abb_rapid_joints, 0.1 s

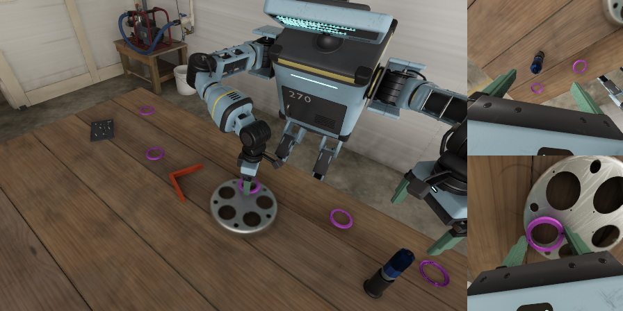R joints 123 17 -105 93 -87 76 -32, 500 -39 59, 0 0 -100, 96 29 0, 74. L joints 137 50 -90 75 -83 106 -23, 576 381 281, 0 0 -100, -76 -65 0, 110. Torso joints 362. Base. Camera 1039 225 713, -63 -39 -67, -56 83 4
T_ROB_R: MoveAbsJ [123.4,16.8,-105.3,93.3,-87.4,75.7,-31.5], vmax, fine, tool0;
T_ROB_R: g_MoveTo 73.8;
T_ROB_L: MoveAbsJ [137.3,49.6,-89.8,75.3,-82.6,105.6,-23.1], vmax, fine, tool0;
T_ROB_L: g_MoveTo 110.0;
Set_torso [362.3];
Set_base [0.0,0.0,0.0];

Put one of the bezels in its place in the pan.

T_ROB_R: MoveAbsJ [123.2,16.9,-105.4,93.3,-87.6,75.6,-31.5], vmax, fine, tool0;
T_ROB_R: g_MoveTo 65.0;
Set_base [0.0,-0.1,0.0];
